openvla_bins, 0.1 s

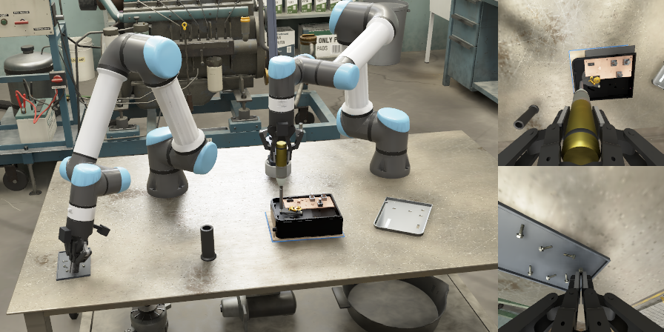R -502 285 1808, -19 95 24, 68 30 -67, 2. L 98 -35 1911, 2 91 42, 100 -2 0, 37. Camera 1045, -3 -90 -43

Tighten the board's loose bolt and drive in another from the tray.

128 128 128 128 128 128 0 128 129 129 128 128 128 82
